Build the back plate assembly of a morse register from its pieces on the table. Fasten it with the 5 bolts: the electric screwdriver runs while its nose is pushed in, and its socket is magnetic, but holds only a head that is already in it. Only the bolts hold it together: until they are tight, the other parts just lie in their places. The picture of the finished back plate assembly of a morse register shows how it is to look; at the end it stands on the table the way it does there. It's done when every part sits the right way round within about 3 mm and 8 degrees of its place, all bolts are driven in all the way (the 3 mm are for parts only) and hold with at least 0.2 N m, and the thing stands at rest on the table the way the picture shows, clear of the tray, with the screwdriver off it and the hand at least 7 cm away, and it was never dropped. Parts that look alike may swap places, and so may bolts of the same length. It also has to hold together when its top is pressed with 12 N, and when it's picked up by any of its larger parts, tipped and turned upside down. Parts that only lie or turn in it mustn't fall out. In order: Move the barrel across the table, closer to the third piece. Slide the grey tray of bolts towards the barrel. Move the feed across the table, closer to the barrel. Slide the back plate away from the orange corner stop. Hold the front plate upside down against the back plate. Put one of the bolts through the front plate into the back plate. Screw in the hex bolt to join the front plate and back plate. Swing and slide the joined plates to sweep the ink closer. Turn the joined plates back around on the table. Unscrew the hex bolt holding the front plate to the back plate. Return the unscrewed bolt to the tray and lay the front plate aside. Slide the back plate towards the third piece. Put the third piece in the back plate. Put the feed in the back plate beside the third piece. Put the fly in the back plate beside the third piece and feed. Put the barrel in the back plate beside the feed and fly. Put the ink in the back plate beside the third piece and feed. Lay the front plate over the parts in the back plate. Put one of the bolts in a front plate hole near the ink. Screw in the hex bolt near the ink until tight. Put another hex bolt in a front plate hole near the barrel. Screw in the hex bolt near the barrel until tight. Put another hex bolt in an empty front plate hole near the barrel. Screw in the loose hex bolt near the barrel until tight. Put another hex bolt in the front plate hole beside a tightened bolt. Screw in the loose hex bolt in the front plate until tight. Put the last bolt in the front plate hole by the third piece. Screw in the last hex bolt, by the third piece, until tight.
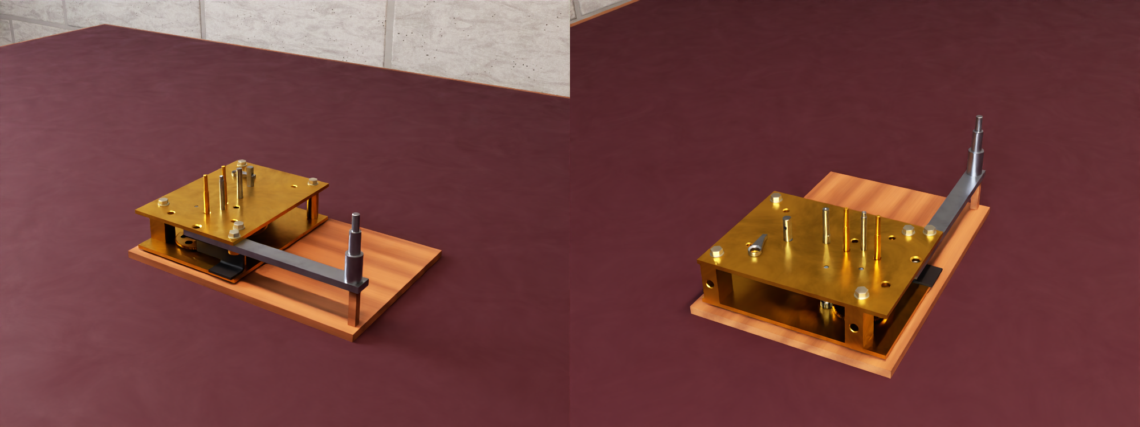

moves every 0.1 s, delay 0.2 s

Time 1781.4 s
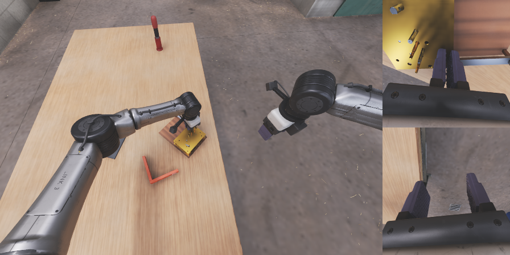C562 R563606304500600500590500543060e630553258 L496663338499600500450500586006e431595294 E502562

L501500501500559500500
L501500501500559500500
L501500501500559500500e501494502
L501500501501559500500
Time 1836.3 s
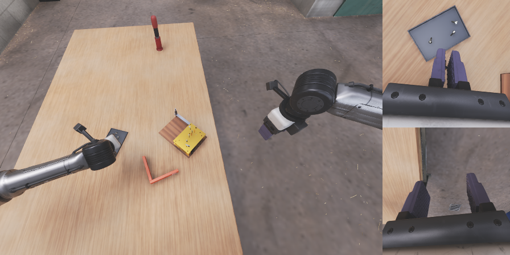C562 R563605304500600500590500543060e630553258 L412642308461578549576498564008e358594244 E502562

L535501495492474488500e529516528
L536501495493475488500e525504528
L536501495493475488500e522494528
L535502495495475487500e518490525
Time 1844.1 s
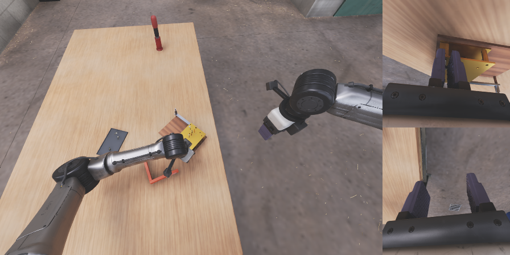C562 R563605304500600500590500543060e630553258 L492661303517596521424499564008e406624271 E502562

hold
hold
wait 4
R500502500 L500501500
R500504500 L500504500
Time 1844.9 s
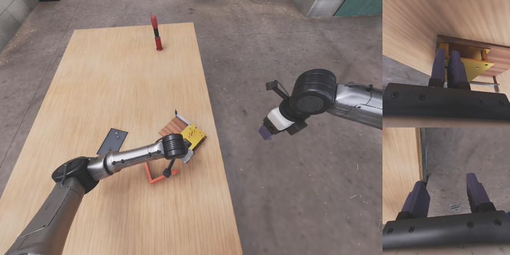C562 R563605304500600500590500543060e630553258 L492661303517596521424499564008e405624271 E502562

R500504500 L500505500
hold
hold
hold
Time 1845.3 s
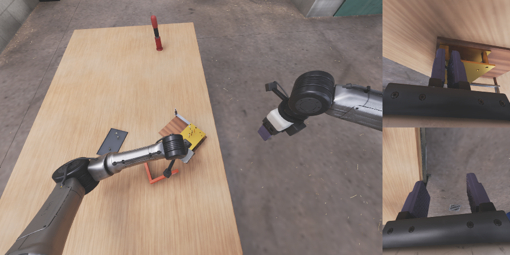C562 R563607304500600500590500543060e630553258 L492662303517596521424499564008e406624270 E502562

hold
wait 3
L500500500500500500514
L500500500500500500506
hold
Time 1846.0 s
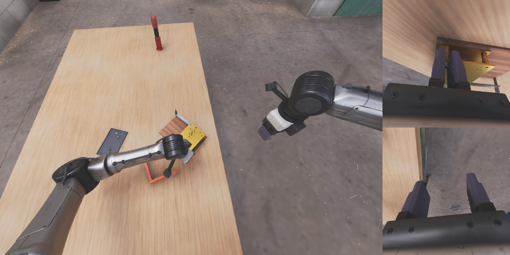C562 R563607304500600500590500543060e630553258 L492662303517596521424499564008e406624270 E502562

hold
L500498500
L500494499
L499491499500500500518
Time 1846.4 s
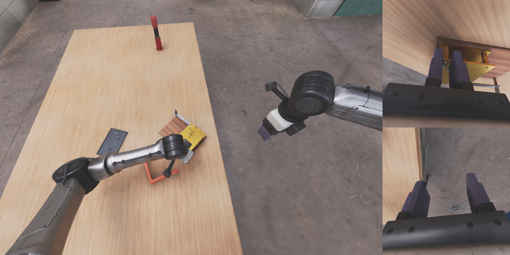C562 R563607304500600500590500543060e630553258 L492662303517596521424499564014e406624270 E502562

L499489499
L499487498
L498483497
L497481496
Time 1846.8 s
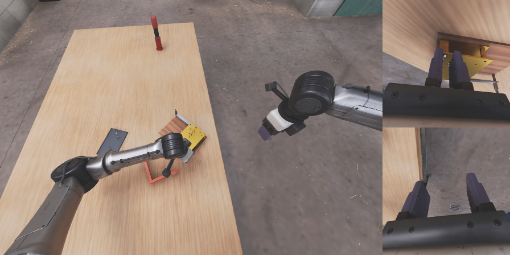C562 R563607304500600500590500543060e630553258 L492658303517596521424499564014e405623271 E502562

L497484497
L498489498
L499495499
hold
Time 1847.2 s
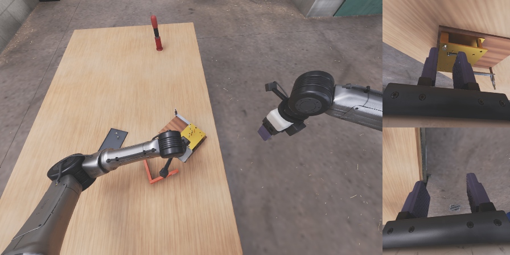C562 R563607304500600500590500543060e630553258 L490651301517596521424499565031e404621272 E502562

L500500500
hold
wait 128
L501503502497492501484
L504509505492477502500
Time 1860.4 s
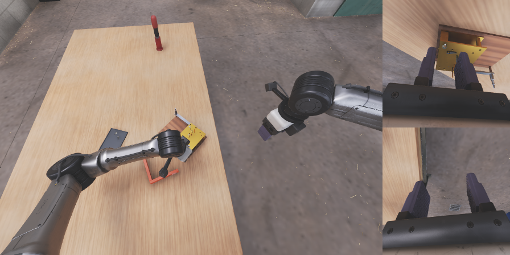C562 R563607304500600500590500543060e630553258 L490650301517596521424499564032e404620273 E502562

R501500500 L508514508488464504500
L509516509485456505500
L508516507486459505500
L505514505490471503500e519505501
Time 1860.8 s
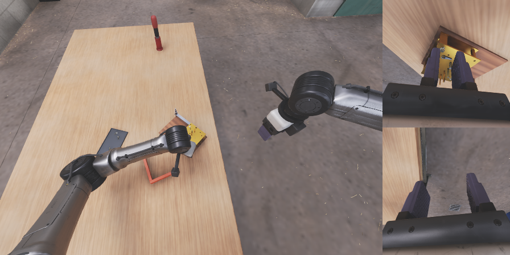C562 R563607304500600500590500543060e630553258 L492654304506599512405502531017e411624273 E502562

L502511502494484502500e506497504
L500509502498494501500e500495505
L500508500
hold
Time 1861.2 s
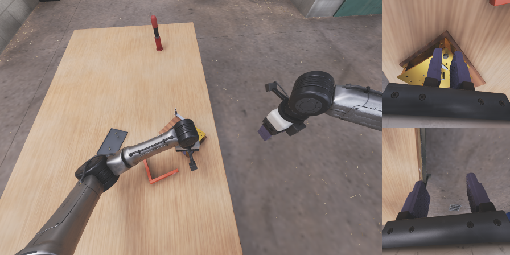C562 R563607304500600500590500543060e630553258 L494660306499600500400499493016e420627273 E502562

hold
hold
hold
hold
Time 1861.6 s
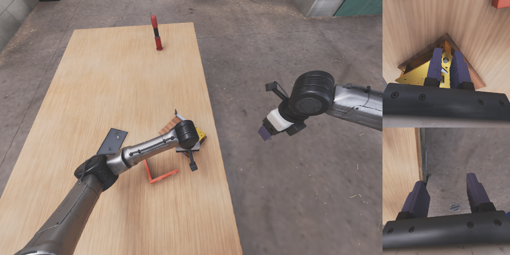C562 R563607304500600500590500543060e630553258 L494661306500600500400500493016e419626274 E502562

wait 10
L500499501
hold
L500499501
hold
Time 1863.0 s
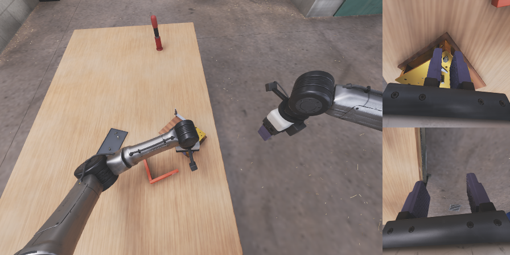C562 R563607304500600500590500543060e630553258 L494661306500600500400500494016e419626274 E502562

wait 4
L500500500500500500496
hold
L500500499500508500496
L500501499500529500505
L500501500500546500505
L500500501500553500500e493480514
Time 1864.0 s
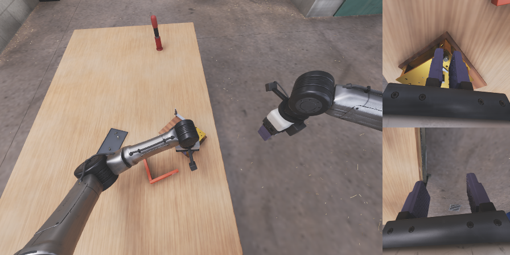C562 R563607304500600500590500543060e630553258 L494661306500600500400500498012e419626274 E502562

L500500500500554500500
L500500500500554500505
L500500500499554500500
L500500500499554500500
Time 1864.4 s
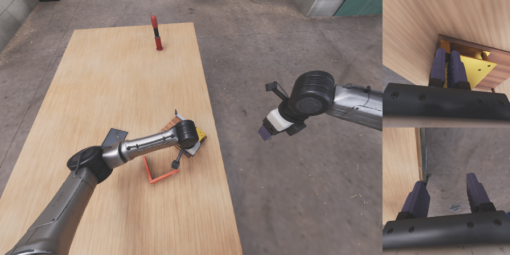C562 R563607304500600500590500543060e630553258 L494661306499600501425499566008e417618279 E502562

L500500500500554500500
L500500500500554500505
L500500500500554500500
L500500500500554500500
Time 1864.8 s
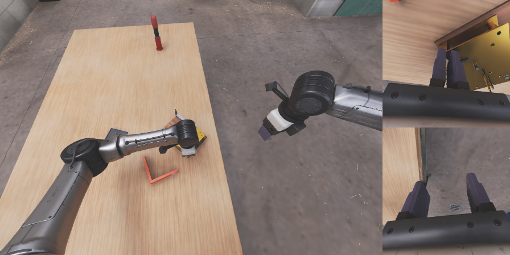C562 R563607304500600500590500543060e630553258 L494661306500600500495500600006e415612283 E502562

L500500500500554500500e500483509
L500500500500555500500
R500500500 L500500500500555500500
L500501500500554500500
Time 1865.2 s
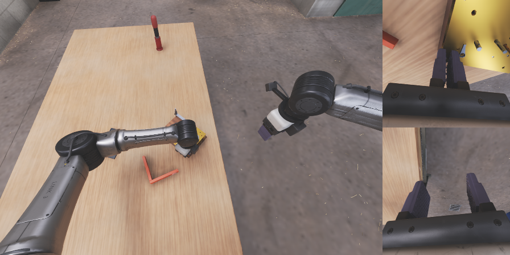C562 R563607304500600500590500543060e630553258 L493661306500600500568500573006e415605287 E502562

L500501500500554500500
L500501500500554500500
L500501500500554500500
L500501500500554500500
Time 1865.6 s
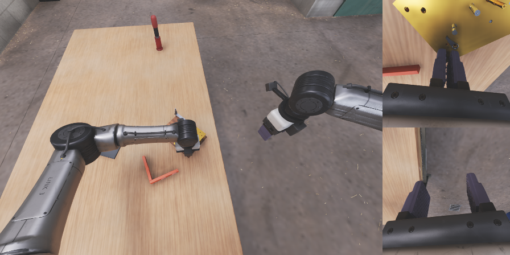C562 R563606304500600500590500543060e630553258 L493661306500600500600500501006e415599290 E502562

L500500500500546500514
L500500500500525500506
L500499500500508500500
hold
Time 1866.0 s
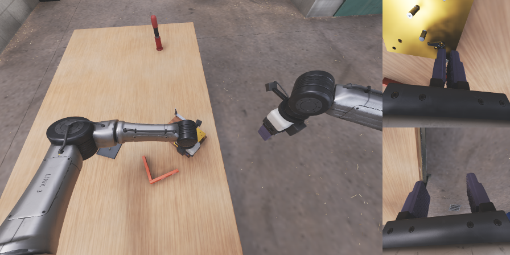C562 R563606304500600500590500543060e630553258 L493661307500600500573500432006e416594292 E502562

hold
hold
hold
hold
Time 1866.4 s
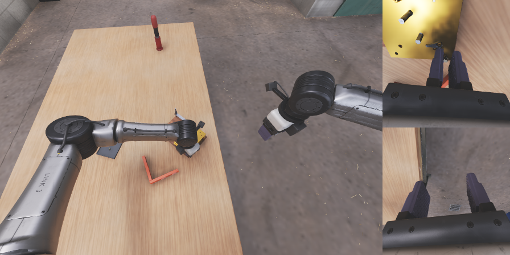C562 R563606304500600500590500543060e630553258 L493661307500600500568500427012e416594292 E502562

hold
hold
hold
hold
